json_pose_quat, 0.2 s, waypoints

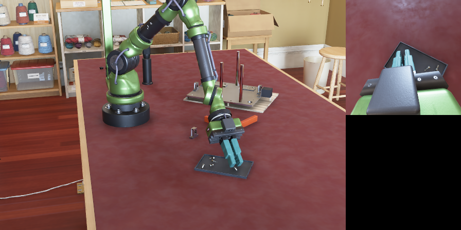R 248 -456 27, 7 -78 -62, -100 -9 0, 11. Camera -162 -1522 617, 20 91 -37, 98 -22 -1
{"arm": {"position": [0.248, -0.456, 0.027], "rotation": [0.292, 0.666, -0.606, 0.322], "gripper": 0.011}}

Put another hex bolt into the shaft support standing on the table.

{"arm": {"position": [0.248, -0.456, 0.021], "rotation": [0.293, 0.666, -0.606, 0.321]}}
